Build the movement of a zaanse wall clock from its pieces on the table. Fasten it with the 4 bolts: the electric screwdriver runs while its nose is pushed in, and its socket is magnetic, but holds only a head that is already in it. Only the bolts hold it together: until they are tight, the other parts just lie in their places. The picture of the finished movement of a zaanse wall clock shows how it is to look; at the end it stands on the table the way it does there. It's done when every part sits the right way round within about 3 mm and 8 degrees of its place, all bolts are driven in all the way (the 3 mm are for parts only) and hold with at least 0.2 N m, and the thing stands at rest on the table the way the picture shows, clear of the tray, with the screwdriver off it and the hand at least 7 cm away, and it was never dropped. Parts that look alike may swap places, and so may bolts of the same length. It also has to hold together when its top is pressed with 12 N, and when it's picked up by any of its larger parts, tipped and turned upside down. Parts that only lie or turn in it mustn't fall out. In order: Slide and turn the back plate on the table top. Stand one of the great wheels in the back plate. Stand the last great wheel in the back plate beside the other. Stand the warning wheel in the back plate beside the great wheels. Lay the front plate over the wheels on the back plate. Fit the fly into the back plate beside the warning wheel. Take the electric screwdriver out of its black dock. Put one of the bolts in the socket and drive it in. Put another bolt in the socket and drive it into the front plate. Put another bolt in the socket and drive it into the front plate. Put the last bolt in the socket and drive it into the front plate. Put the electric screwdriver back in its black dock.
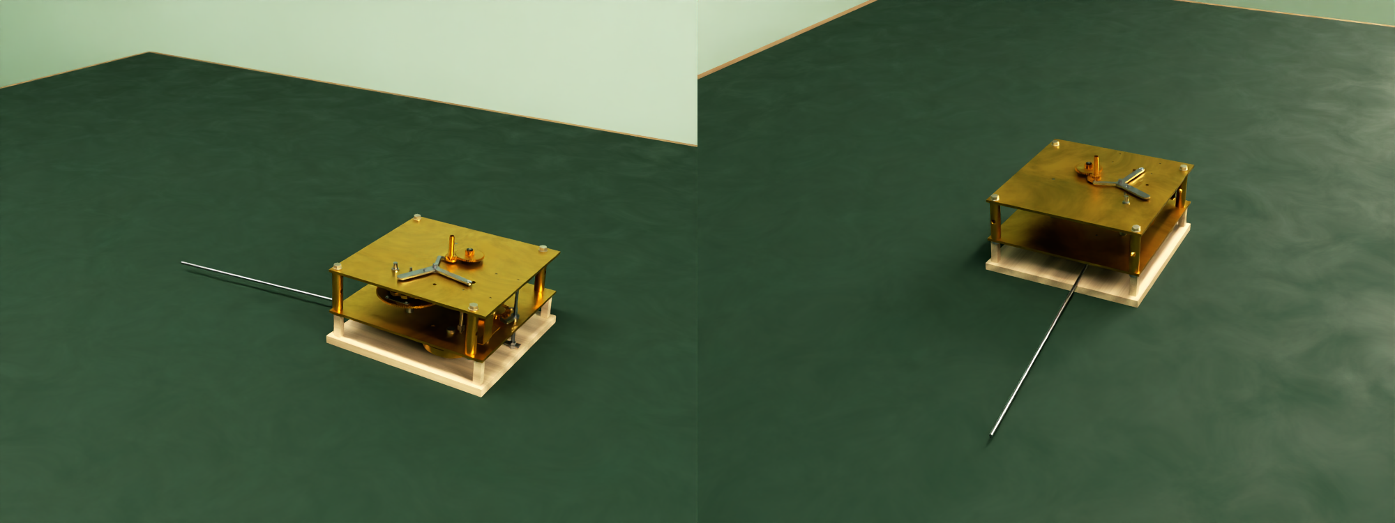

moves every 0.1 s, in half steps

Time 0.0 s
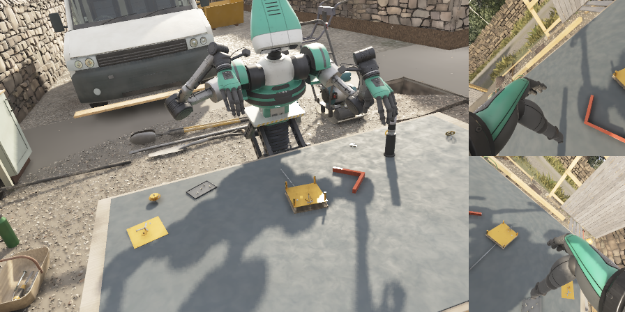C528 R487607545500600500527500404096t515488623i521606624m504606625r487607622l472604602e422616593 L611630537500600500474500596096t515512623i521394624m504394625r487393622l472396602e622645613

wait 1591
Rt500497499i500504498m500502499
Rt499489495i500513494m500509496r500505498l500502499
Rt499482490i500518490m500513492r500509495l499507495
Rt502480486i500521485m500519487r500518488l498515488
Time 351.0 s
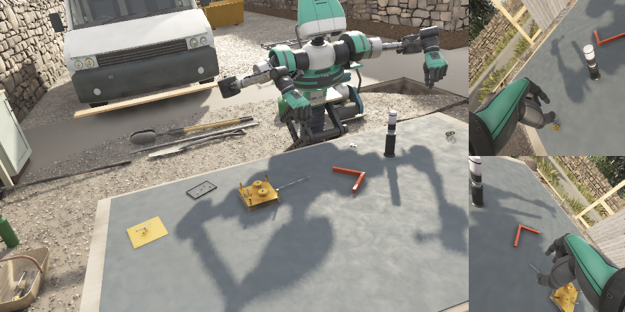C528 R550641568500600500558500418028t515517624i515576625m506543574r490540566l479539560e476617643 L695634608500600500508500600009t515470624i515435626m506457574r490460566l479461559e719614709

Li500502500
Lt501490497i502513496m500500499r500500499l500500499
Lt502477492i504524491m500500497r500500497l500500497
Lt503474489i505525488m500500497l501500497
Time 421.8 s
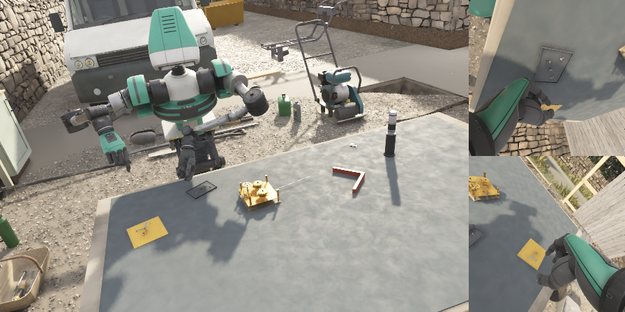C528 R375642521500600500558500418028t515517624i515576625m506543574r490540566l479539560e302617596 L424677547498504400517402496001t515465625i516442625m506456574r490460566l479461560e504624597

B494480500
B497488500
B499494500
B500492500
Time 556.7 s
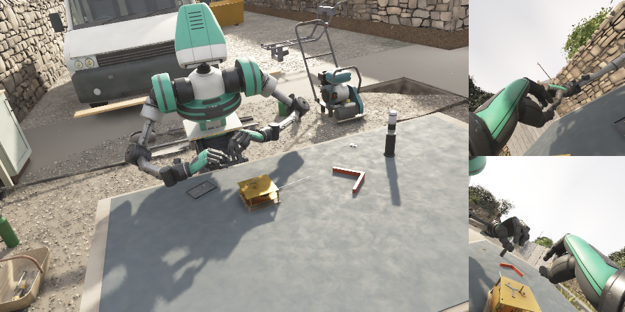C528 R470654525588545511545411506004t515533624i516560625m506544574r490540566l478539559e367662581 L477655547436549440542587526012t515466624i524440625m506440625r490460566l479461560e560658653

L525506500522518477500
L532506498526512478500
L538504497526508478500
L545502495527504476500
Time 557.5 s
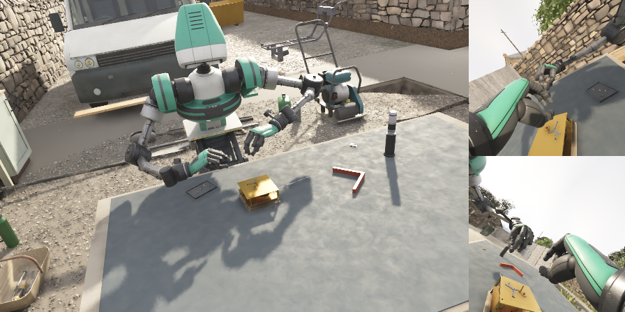C528 R470654525588545511545411506004t515533624i516560625m506544574r490540566l478539559e367662581 L496657547454584470567555550012t515466624i524440625m506440625r490460566l479461560e575629645

L564488493526484478500
L566484492524480479500
L568482492524478479500
L571476495521476481500
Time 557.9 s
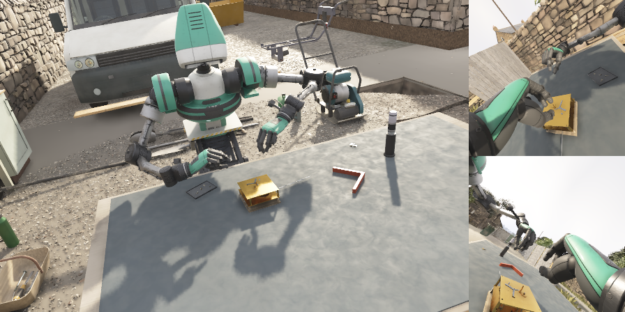C528 R470654525588545511545411506004t515533624i516560625m506544574r490540566l478539559e367662581 L510655546470594481566535567012t515466624i524440625m506440625r490460566l479461560e577622645

L571472497521472483500
L570470499518470484500
L568468501516470486500
L567466503516470487500
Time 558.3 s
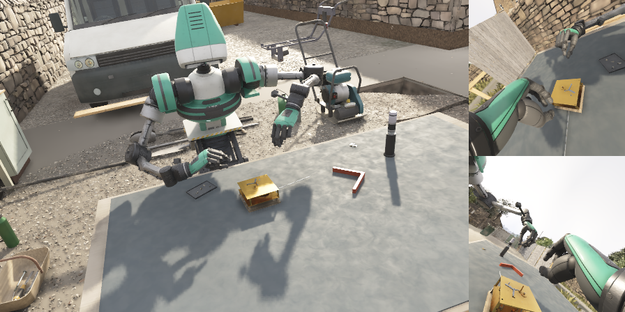C528 R470654525588545511545411506004t515533624i516560625m506544574r490540566l478539559e367662581 L525649546484598489554518583012t515466624i524440625m506440625r490460566l479461560e577618647

L569464505514468487500
L567460505511466488500
L564458506511464490500
L562458507509464490500
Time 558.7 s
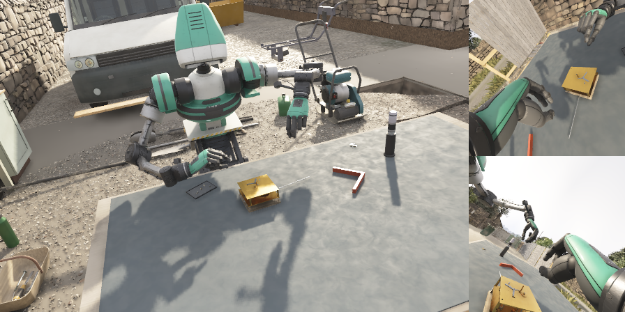C528 R470654525588545511545411506004t515533624i516560625m506544574r490540566l478539559e367662581 L539642547493600495533507594012t515466624i524440625m506440625r490460566l479461560e578614650

L557460510508468492500
L547466510506472493500
L539470508503476495500
L528480505503484495500
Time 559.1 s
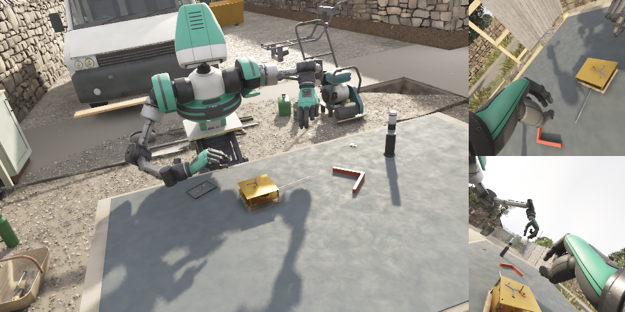C528 R470654525588545511545411506004t515533624i516560625m506544574r490540566l478539559e367662581 L549635549498600499513501599012t515466624i524440625m506440625r490460566l479461560e578612651

L518488502503490497500
hold
L502498500
hold
hold
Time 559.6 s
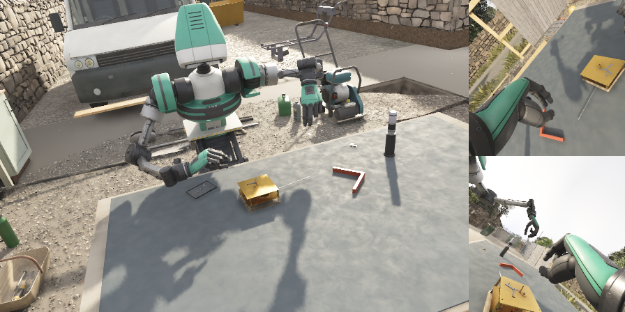C528 R470654525588545511545411506004t515533624i516560625m506544574r490540566l478539559e367662581 L552633550499600500509500600012t515466624i524440625m506440625r490460566l479461560e578612650

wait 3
B500501500
B501506502
B502513506
B504522510
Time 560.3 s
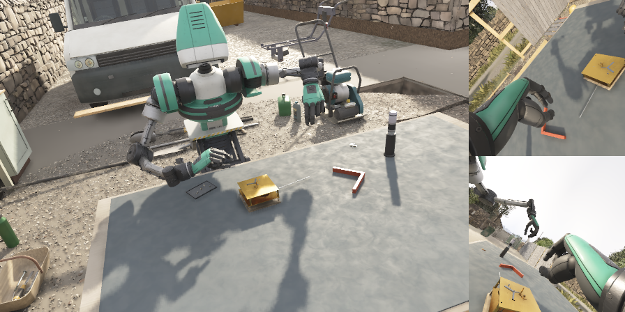C528 R474654526588545512545411506004t515533624i516560625m506544574r490540566l478539559e370662580 L556633551500600500508500600012t515466624i524440625m506440625r490460566l479461560e580612652

B505531513
B507540516
B507547520
B508554523
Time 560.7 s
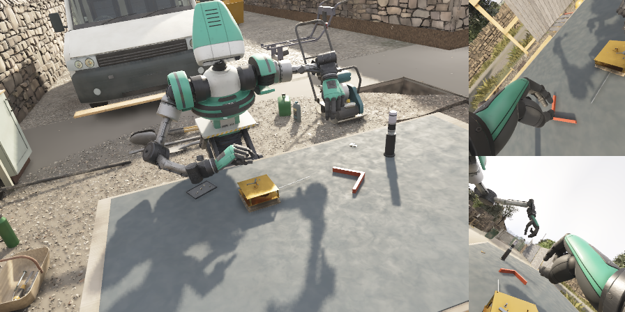C528 R498654529588545517544411509004t515533624i516560625m506544574r490540566l478539559e389662579 L578633558500600500503500600012t515466624i524440625m506440625r490460566l479461560e595612659

B509560525
B510565527
B510569529
B511572530
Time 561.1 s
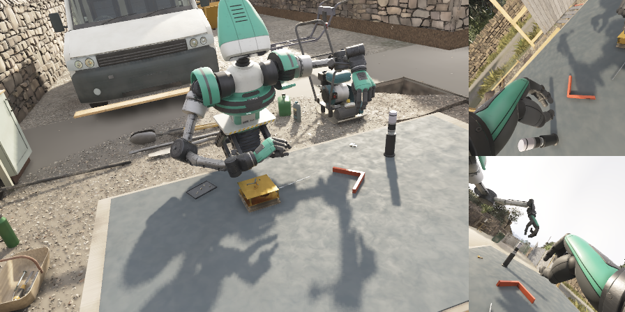C528 R534654537586545523544411512004t515533624i516560625m506544574r490540566l478539559e420662578 L612633572499600500495500600012t515466624i524440625m506440625r490460566l479461560e620612674

B511573530
B511574531
B510573531
B510571530
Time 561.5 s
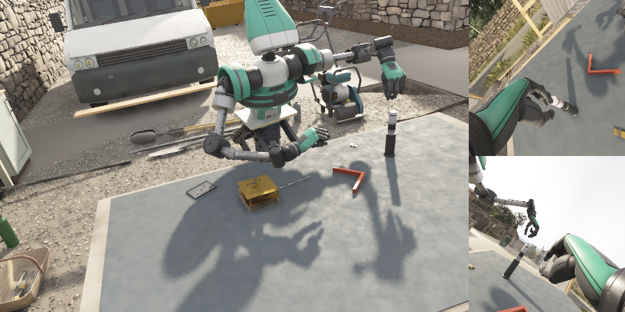C528 R574654549584545531543411516004t515533624i516560625m506544574r490540566l478539559e457662580 L648633591499600500486500599012t515466624i524440625m506440625r490460566l479461560e648612693

B510568528
B510565527
B509560525
B508553522
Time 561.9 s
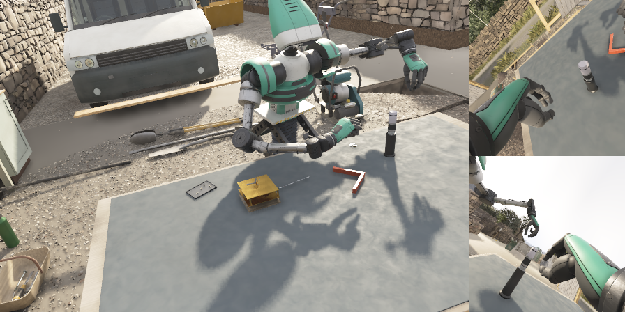C528 R607654562581546537541411519004t515533624i516560625m506544574r490540566l478539559e489662584 L678633610499600500479500598012t515466624i524440625m506440625r490460566l479461560e670612712

B508546519
B506539517
B505531513
B504522509
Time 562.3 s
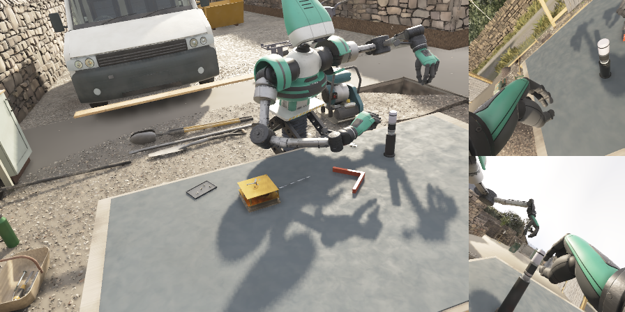C528 R626654571579546540541411521004t515533624i516560625m506544574r490540566l478539559e509662588 L695633622499600500475500597012t515466624i524440625m506440625r490460566l479461560e684612724

B503513505
hold
hold
hold
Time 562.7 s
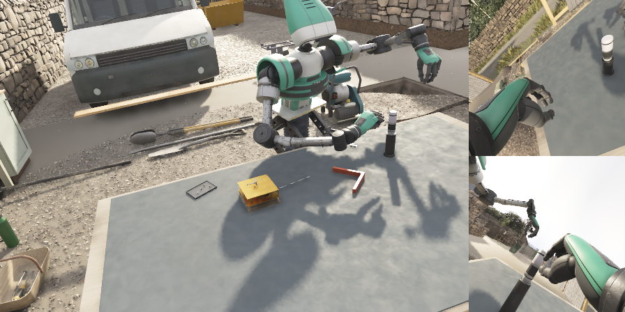C528 R628654572579545541540411521004t515533624i516560625m506544574r490540566l478539559e513662589 L697633623499600500474500597012t515466624i524440625m506440625r490460566l479461560e687612727

hold
hold
hold
hold
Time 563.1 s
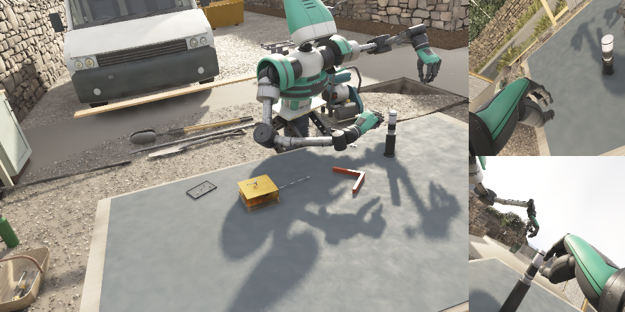C528 R628654572579545541540411521004t515533624i516560625m506544574r490540566l478539559e513662589 L697633623499600500474500597012t515466624i524440625m506440625r490460566l479461560e687612727

hold
hold
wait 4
Rt500494502i499509502
Rt500479503i499525503
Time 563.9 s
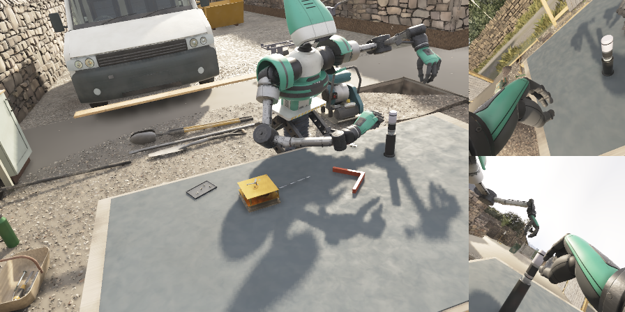C528 R628654572579545541540411521007t515532625i515563626m506544574r490540566l478539559e512662589 L697633623499600500474500597012t515466624i524440625m506440625r490460566l479461560e687612727

Rt500468501i500532501
Rt501466498i500532497
Rt501477497i501521496
Rt500486497
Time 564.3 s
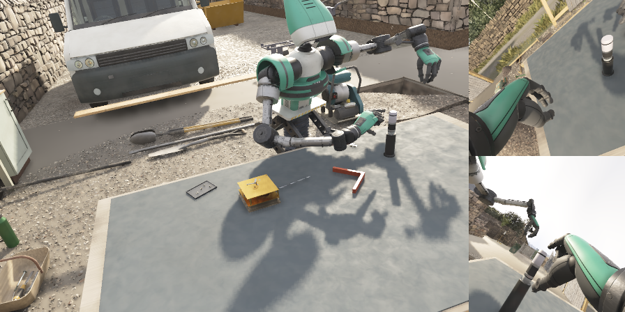C528 R628654572579545541540411521063t516494625i515601625m506544574r490540566l478539559e512662589 L697633623499600500474500597012t515466624i524440625m506440625r490460566l479461560e687612727

Ri500504499
hold
hold
hold
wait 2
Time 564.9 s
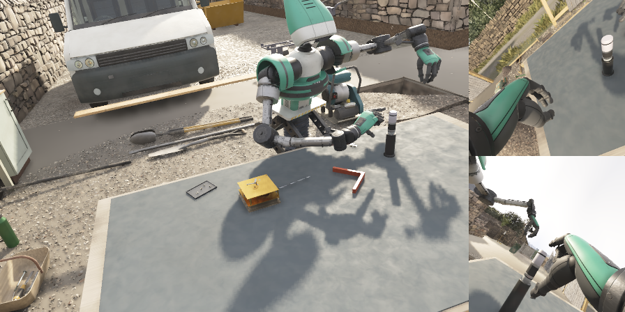C528 R628654572579545541540411521071t515488623i515605624m506544574r490540566l478539559e512662589 L697633623499600500474500597012t515466624i524440625m506440625r490460566l479461560e687612727

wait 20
Rt500507501i500492501
R499498504498498501500t500513501i500487501
R499494506495496505500t500514500i500485497
R497490512490492508500t500511495i500487490
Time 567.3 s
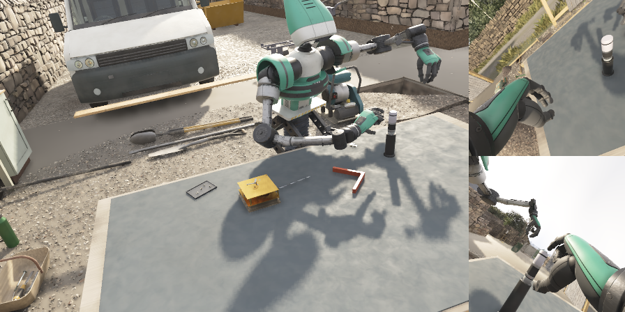C528 R628654573577548541542412524049t515502624i515589623m506544574r490540566l478539559e512662588 L697633623499600500474500597012t515466624i524440625m506440625r490460566l479461560e687612727

R496488516487488511500t500511488i501487483
R495486519482482514500t500511484i501489487
R497486522478478515500t500510487i501491493
R497488522476476514500t500506493i500497498
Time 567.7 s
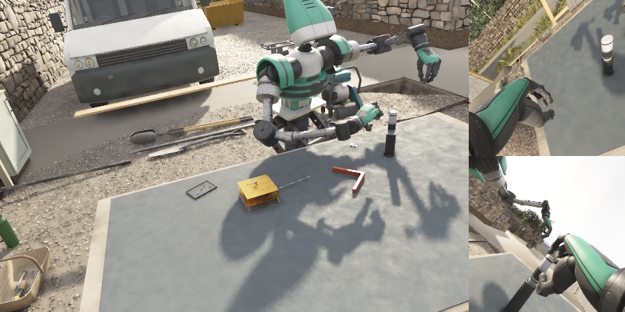C528 R627652577567561543545421541028t516516608i516574608m506544574r490540566l478539559e513656583 L697633623499600500474500597012t515466624i524440625m506440625r490460566l479461560e687612727

R495490519474474514500t500504498i500497500
R496492517474474514500t501503499i500499500
R496492516474474512500t501505499i501494499m500500499r500500499l500500499
R498492518474472512500t501512497i502488496m501500497r500500497l501500497
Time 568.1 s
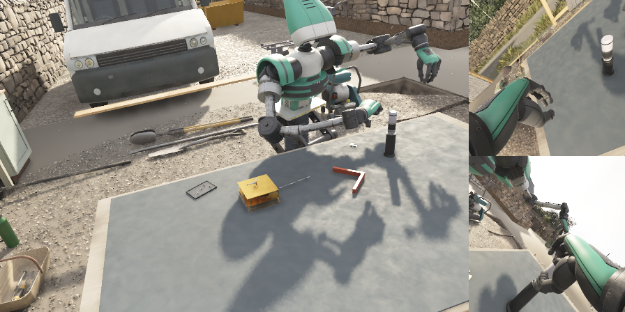C528 R625651580553574542542434563020t517521606i517570607m506544574r490540566l478539559e518650577 L697633623499600500474500597012t515466624i524440625m506440625r490460566l479461560e687612727

R498492518474472512500t501516495i503484493
R499494518474472512500t500498501i499505502m500500501r500500501l500500502
R498496518475472510500i498511504l500500502e536466480
R497496520475470508500
